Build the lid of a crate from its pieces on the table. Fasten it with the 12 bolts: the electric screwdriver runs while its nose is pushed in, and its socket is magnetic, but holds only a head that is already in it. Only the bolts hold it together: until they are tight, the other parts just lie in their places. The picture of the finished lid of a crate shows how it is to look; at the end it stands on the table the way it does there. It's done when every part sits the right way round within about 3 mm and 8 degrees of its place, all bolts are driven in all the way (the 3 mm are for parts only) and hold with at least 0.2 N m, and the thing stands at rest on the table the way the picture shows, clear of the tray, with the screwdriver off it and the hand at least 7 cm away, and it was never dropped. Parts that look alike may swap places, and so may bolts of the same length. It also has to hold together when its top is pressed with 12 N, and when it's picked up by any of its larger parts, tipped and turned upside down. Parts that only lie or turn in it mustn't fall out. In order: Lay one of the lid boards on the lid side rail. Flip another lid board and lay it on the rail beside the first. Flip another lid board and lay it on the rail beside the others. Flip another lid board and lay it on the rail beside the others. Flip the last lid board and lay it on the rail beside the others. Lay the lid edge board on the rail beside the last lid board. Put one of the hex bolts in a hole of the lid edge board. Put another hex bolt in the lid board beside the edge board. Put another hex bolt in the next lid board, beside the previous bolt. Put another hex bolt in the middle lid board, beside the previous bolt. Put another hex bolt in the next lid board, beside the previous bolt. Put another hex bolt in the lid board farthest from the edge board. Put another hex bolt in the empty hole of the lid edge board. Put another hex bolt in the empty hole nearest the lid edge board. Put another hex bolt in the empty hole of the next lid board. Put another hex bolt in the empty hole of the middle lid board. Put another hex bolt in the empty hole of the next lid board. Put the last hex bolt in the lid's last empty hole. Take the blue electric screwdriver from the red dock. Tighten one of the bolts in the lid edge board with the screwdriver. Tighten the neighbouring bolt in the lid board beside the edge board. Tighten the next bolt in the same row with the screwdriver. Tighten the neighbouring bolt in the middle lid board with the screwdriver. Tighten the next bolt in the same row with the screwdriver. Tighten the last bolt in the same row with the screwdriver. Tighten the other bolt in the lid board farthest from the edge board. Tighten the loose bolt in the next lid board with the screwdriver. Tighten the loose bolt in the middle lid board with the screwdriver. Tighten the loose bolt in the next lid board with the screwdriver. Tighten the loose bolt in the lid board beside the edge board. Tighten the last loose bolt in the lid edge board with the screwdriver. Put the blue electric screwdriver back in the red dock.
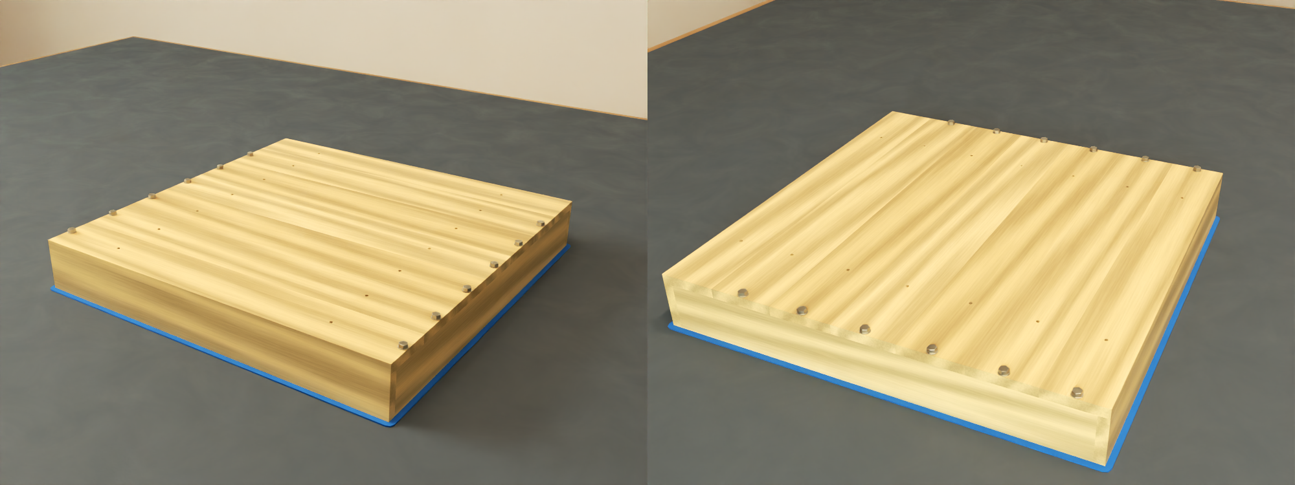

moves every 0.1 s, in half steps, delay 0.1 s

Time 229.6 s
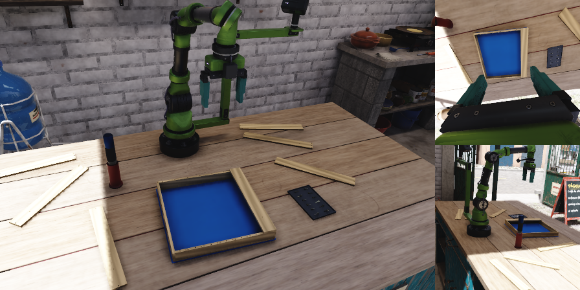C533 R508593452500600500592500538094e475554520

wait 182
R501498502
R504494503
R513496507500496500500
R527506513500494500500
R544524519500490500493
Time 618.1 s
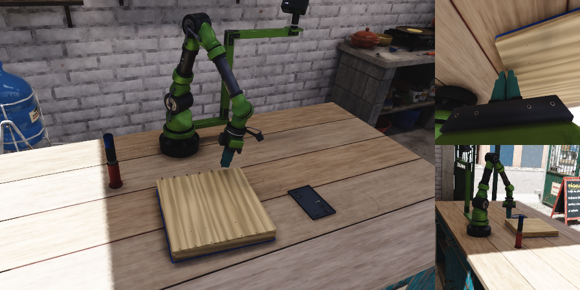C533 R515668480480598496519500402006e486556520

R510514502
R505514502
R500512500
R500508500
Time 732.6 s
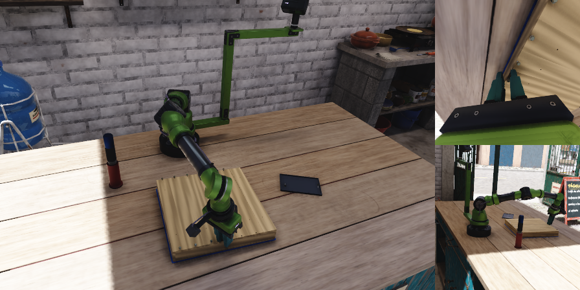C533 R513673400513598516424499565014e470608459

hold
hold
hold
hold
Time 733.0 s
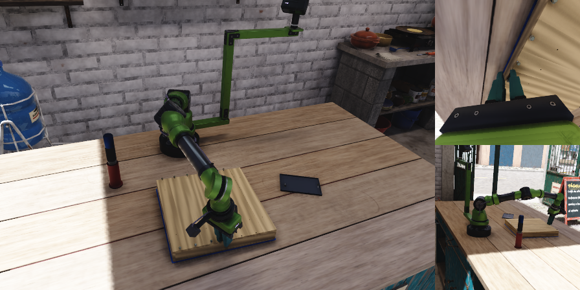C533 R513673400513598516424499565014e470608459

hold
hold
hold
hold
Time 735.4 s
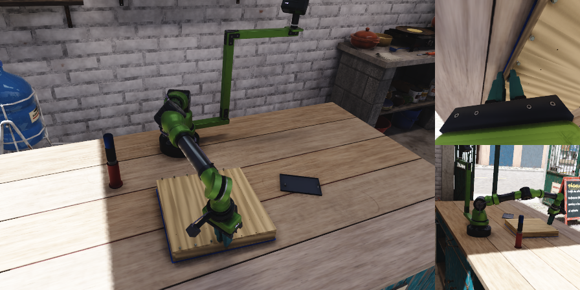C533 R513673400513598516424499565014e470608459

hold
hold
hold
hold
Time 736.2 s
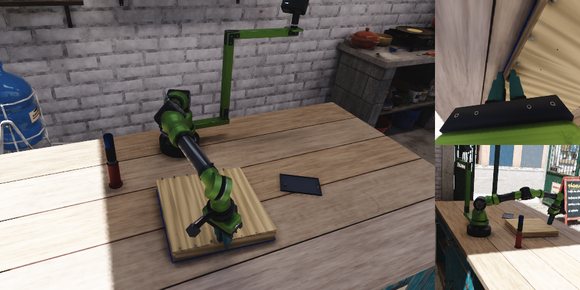C533 R513673400513598516424499565014e470608459

hold
hold
hold
hold
R501494502
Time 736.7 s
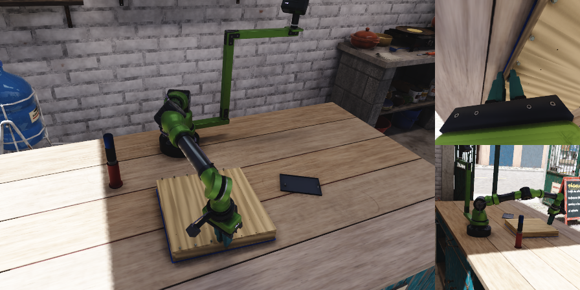C533 R513673400513598516424499565014e470608459

R502488504
R508482516497498504500
R517480532495494507503
R525480552493490513500
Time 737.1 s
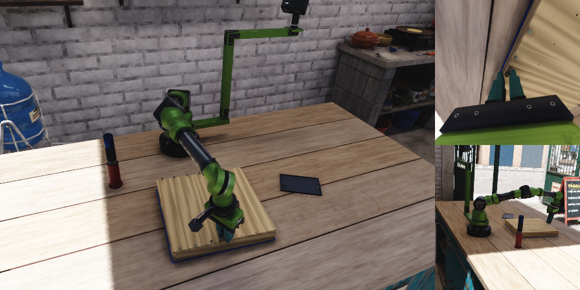C533 R515670402511598515423499564014e469606460

R532484569491486516497
R539488581487482518500
R541490585485482519500e509446529
R543492586485482519500
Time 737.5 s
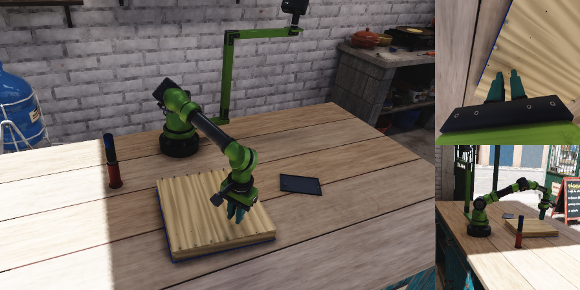C533 R522667417497600507417494555017e469593465

R542494584483480518500
R543496581479480520500
R547498579476478519500
R549498576474476516500
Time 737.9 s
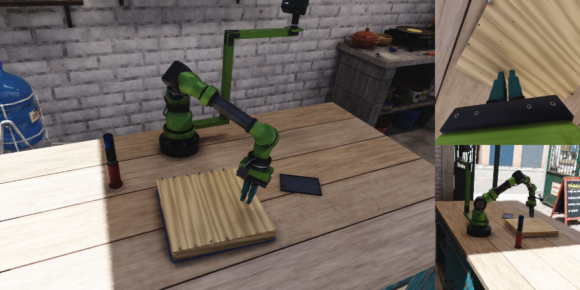C533 R532666436483598490411489544011e475583473

R550498573472476515500e553478531
R555500570469476514500
R563500566467474511500
R568500564466474509500
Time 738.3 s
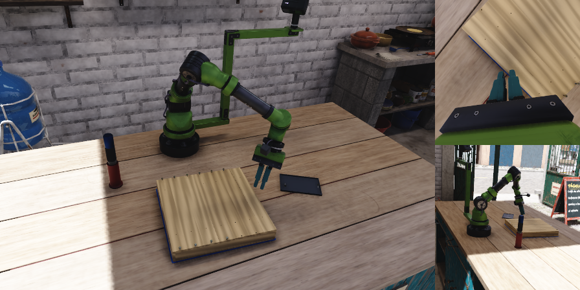C533 R543665451476590464405487529011e487577480

R572500563467474506500
R576502562465472503500e574510537
R577504556466472500500
R583506553467474497500
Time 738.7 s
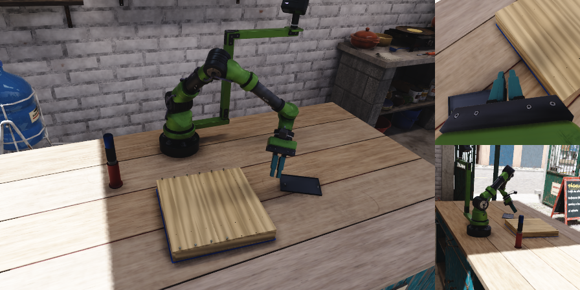C533 R560666465484577438401489513011e503577489

R586508551468474495500
R588514551470474491500
R588520551472476490500e569544545
R585526550475478491500
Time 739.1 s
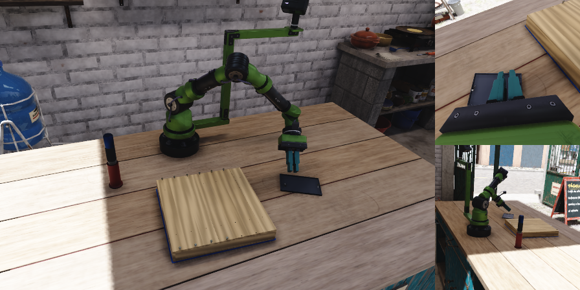C533 R578668476501560420400495495011e520583500

R580530548477480492500
R565530540482482492500
R546530530487486493500
R526522515493492495500
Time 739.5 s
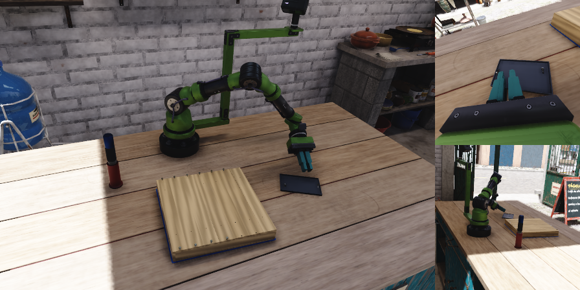C533 R594674485515546413402499482011e533594510

R513514507
hold
R500504500
hold
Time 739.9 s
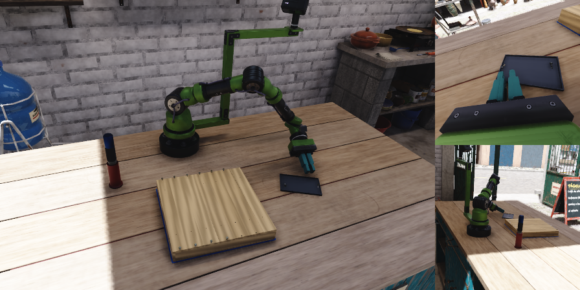C533 R597677487518544412402500480011e536598513

hold
hold
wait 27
R503500494
R508498482e499508485
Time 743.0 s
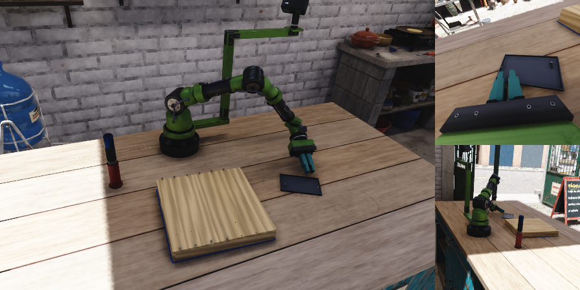C533 R597677487518544412402500480011e536598513

R516500466500502500500
R525500453
R524502451500502500500
R519506463500502500500
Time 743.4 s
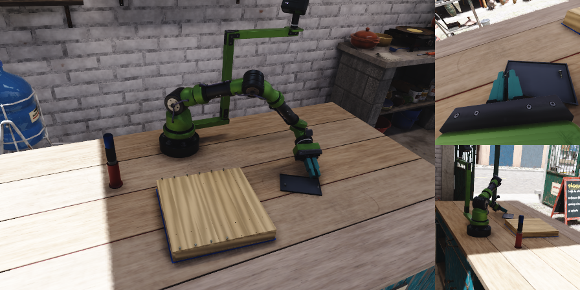C533 R601677477517544412402500482011e536601509

R511510478
R504512491
R499508498
R496504502
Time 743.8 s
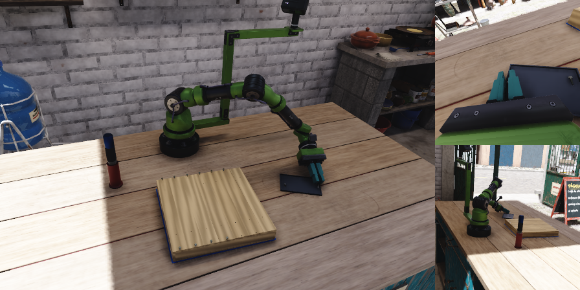C533 R603679475516544412402500482011e537603508

R494500501
R491500500
R490500498
R490500498
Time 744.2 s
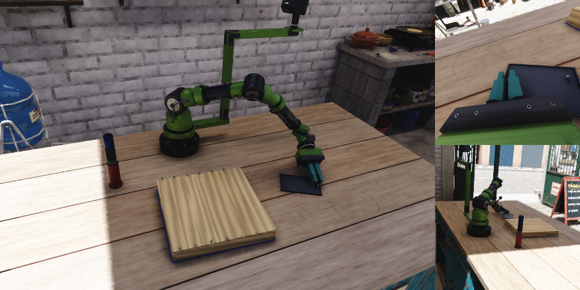C533 R601679475516544412402500482011e536602508

R489500501
R489500501
R493498499
R496498500
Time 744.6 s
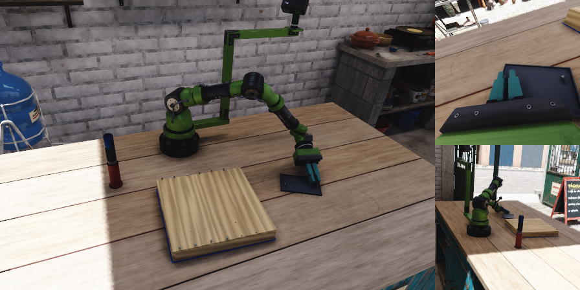C533 R599679475516544412402500482011e536601507

R497494504
R497490511
R498488526
R495492546e504496516
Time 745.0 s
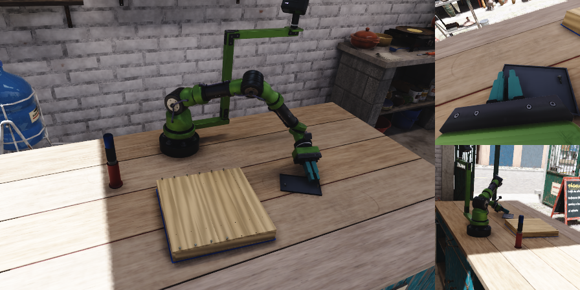C533 R598678476516544412402500482011e535600508

R492496554
R493500547
R495500530
R499500514
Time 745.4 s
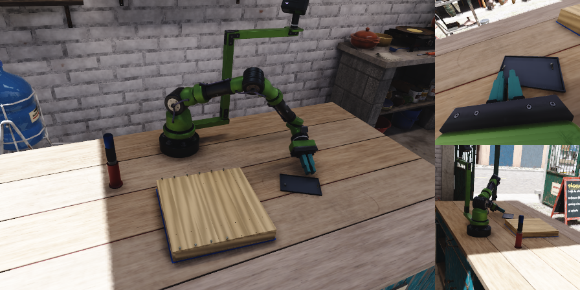C533 R597677487517544412402500482011e536599512

hold
hold
R499500498
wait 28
R504500491500502500500
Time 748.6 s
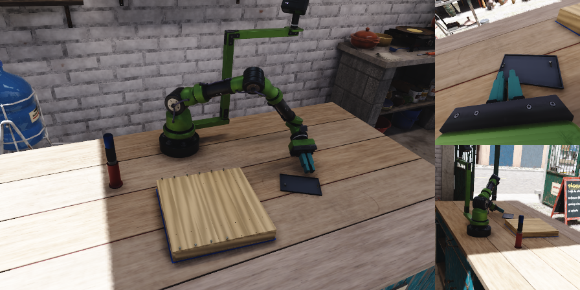C533 R597677487516544412402500482011e536598513

R510500476
R516500458500504500500
R523500445500506500500
R521504450
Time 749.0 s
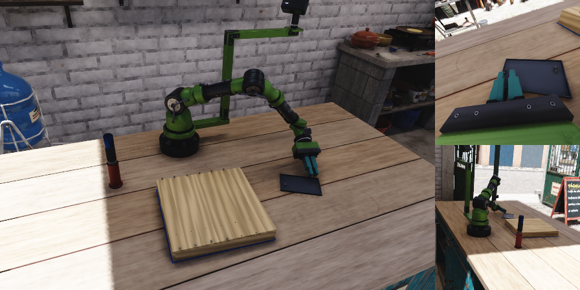C533 R599677481514544411401500484011e536600512

R515508465500502500500
R508510480500502500500
R503512494e502514492
R500508500
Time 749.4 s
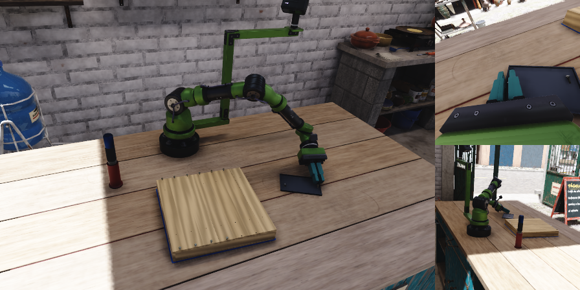C533 R602679474512544411401500487011e537604509

R496504500
R493500499
R491498500
R489500501
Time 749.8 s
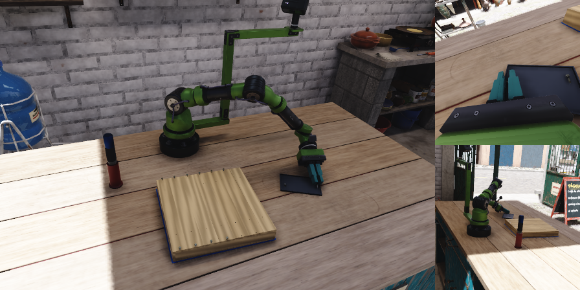C533 R601679474512544411401500486011e537604508

R489500501
R491500500
R491500500
R493498499
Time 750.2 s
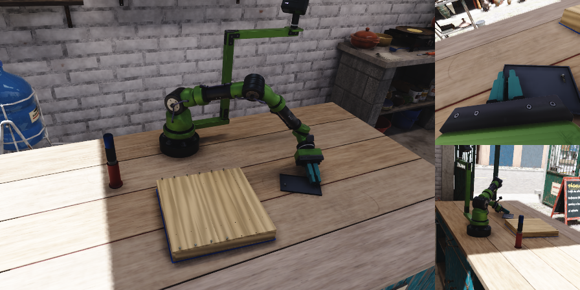C533 R599679474512544411401500486011e536603508

hold
R498494505
R499488514
R499490532
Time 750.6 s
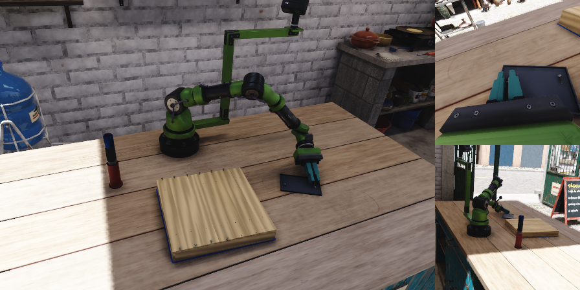C533 R598678475512544411401500486011e536602508

R497496549
R497498554
R496498543
R498498526
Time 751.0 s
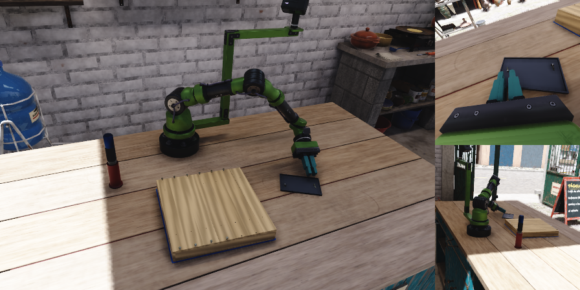C533 R598677485512544411401500486011e537600513

R498500510
hold
hold
hold
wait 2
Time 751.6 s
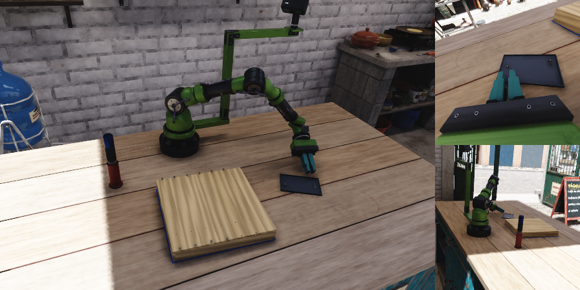C533 R597677487512544411401500486011e537600515

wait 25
R502500495e499502489
R503500480500496500500
R505500463500492500500
R509500448500490500500
R508504446500490500500
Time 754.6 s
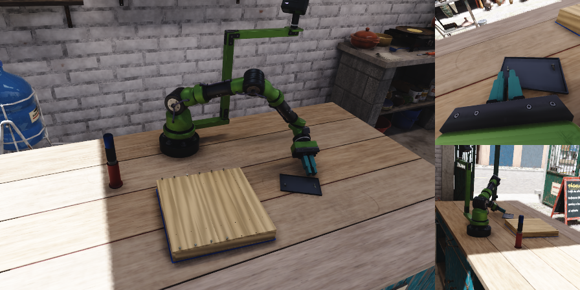C533 R598677483515544412401500483011e536600511

R505510459500492500500
R504514478
R500514491500498500500
R499512498
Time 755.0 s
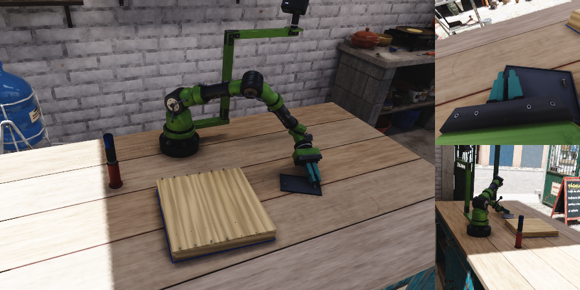C533 R599679474519544412402500478011e535600506

R500508500
hold
R500502500
hold
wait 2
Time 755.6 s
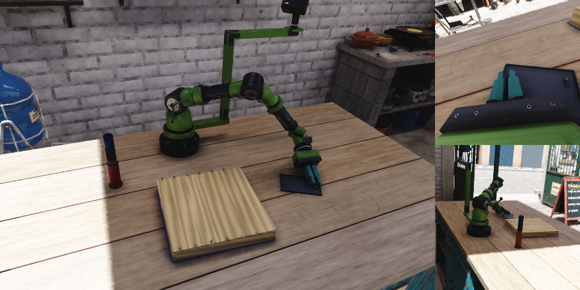C533 R599681474520544412403500478011e535601506

R500502500500500500489
hold
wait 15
R500500500
R499492498503500501500
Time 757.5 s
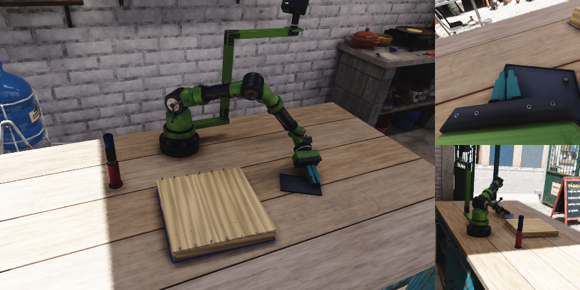C533 R599681474520544412403500478006e535601506

R492480493505504502500e485484485
R482466483508508502500
R468458470514512506500
R452454457522516507500
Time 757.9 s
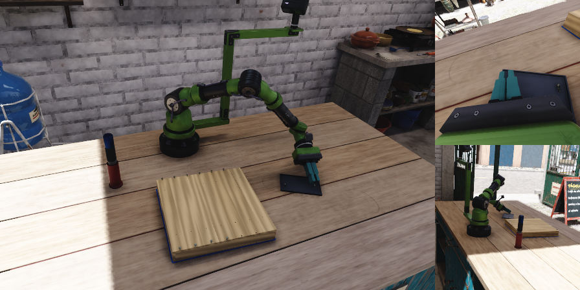C533 R597675471516548414402499481006e532598504

R439458449527522508500
R432466441530524509500e439462449
R429476438533524507500
R427486435535526506500
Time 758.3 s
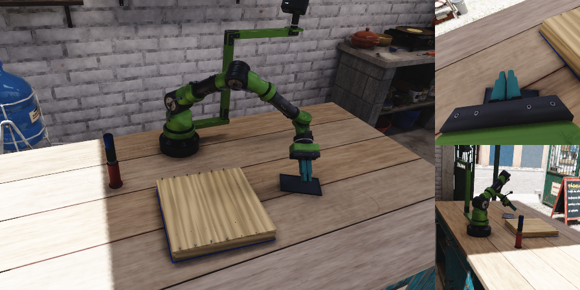C533 R583667459499566425400495497006e520588495

R427492435536526504500
R427496435537526501500e439498449
R429498436536526499500
R429500434537526496500
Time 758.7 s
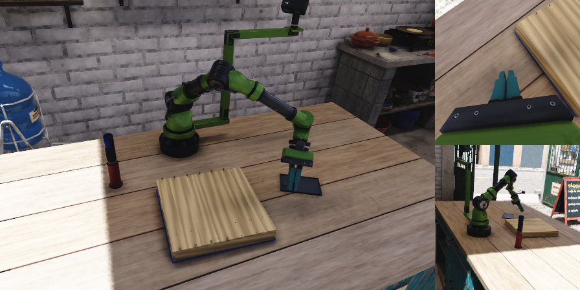C533 R567665445485584447401492515006e507584484

R430500433536526492500
R431500435536526490500
R432500436535524488500e442524459
R432500436533524485500
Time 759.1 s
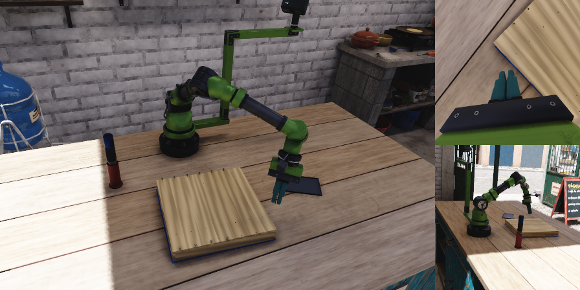C533 R552665431483596475405492531006e494587475

R432502436532524483500
R434502435529524482500
R436500435527524479500
R439500437526524477500
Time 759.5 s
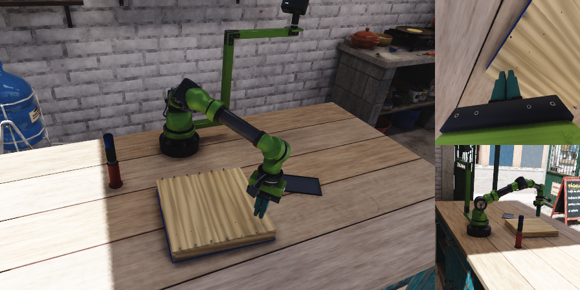C533 R537666417495600501412495546006e483593467

R448502444521520480500
R461506457515514485500
R473508471510510490500
R487508484506506494500
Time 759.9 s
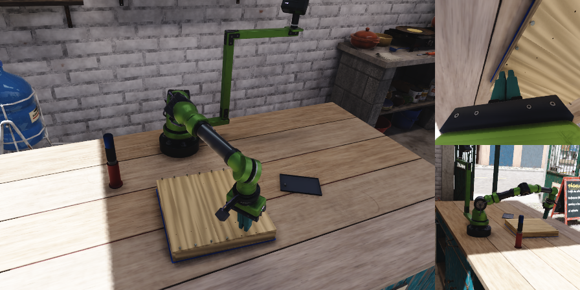C533 R527666406510598515418499557006e477602462

R494506494
hold
hold
hold
hold
